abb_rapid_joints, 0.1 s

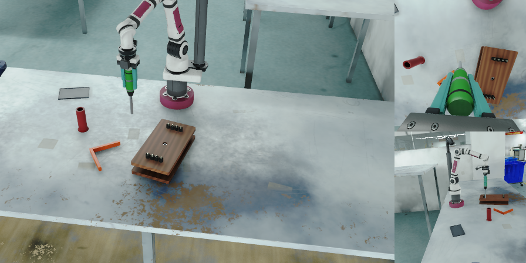R joints 25 10 101 -24 83 -39, 313 -150 263, -2 0 -100, 17 98 -1, 34. Camera 1758 244 1191, -79 -6 -62, -11 99 4
MoveAbsJ [25.2,9.9,101.3,-24.4,83.1,-38.6], vmax, fine, tool0;
g_MoveTo 33.7;

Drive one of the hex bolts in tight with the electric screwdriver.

MoveAbsJ [17.5,6.7,106.9,-22.6,79.8,-30.2], vmax, fine, tool0;
g_MoveTo 0.0;
